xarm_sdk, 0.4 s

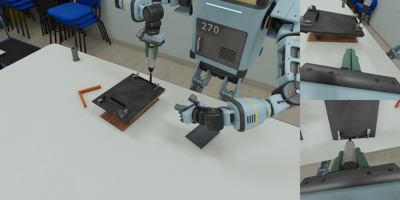R 355 -215 266, 0 0 -100, 18 -98 0, 33. L 463 32 143, -23 -88 -42, -97 25 2, 2. Base. Camera 1107 371 826, -59 -46 -67, -63 77 3
right.set_servo_cartesian([354.8, -215.0, 266.2, 179.7, 0.2, 10.5])
right.set_gripper_position(257)
left.set_servo_cartesian([462.6, 31.6, 142.6, 177.8, -65.3, -102.3])
left.set_gripper_position(12)
base.move(0.0, 0.0, 0.0)

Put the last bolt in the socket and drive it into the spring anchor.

right.set_servo_cartesian([354.7, -215.1, 261.9, 179.8, -0.1, 10.5])
right.set_gripper_position(8)
left.set_servo_cartesian([461.8, 13.1, 151.9, 180.4, -68.0, -105.0])
left.set_gripper_position(1)
base.move(0.0, -0.1, 0.0)
